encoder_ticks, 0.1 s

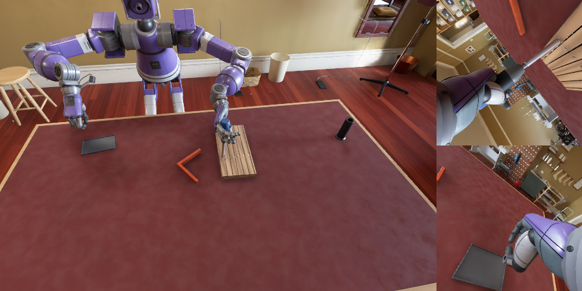R joints 107 75 -72 123 60 -70 51, 509 -280 142, 0 0 -100, 100 1 0, 2, tips 18 35 106, 19 60 108, 6 44 74, -10 40 66. L joints 97 60 -74 100 -3 -40 -8, 700 337 185, 77 63 -11, -61 78 15, 0, tips 19 -68 114, 22 -74 125, 5 -42 121, -13 -61 121. Torso joints 334. Base. Camera 1298 162 789, -67 12 -73, 15 99 2
3260,2897,1231,3446,2729,1250,2628,2,18,35,106,19,60,108,6,44,74,-10,40,66,3147,2735,1208,3182,2014,1592,1957,0,19,-68,114,22,-74,125,5,-42,121,-13,-61,121,334,0,0,2048

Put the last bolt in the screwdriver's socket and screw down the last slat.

3260,2895,1231,3445,2729,1249,2628,2,18,35,106,19,60,108,6,43,74,-10,41,66,3142,2734,1206,3179,2005,1593,1959,0,21,-87,101,21,-63,123,5,-37,118,-13,-61,121,334,0,0,2048
